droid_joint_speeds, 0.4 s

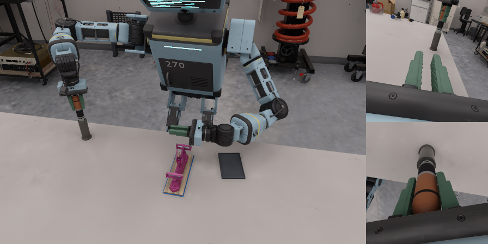R joints 140 76 -118 114 -86 84 9, 432 -411 176, 0 1 -100, 46 -89 -1, 30. L joints 54 37 -44 101 129 -43 100, 473 35 161, 8 -100 0, -100 -8 1, 14. Torso joints 412. Base. Camera 1321 291 861, -78 -20 -60, -24 97 0

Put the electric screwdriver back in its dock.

[-0.02, 0.00, -0.01, 0.00, -0.01, -0.02, 0.00, 0.45, 0.00, 0.00, 0.00, 0.00, 0.00, 0.00, 0.00, 0.87, 0.000, 0.000, 0.000, 0.000]
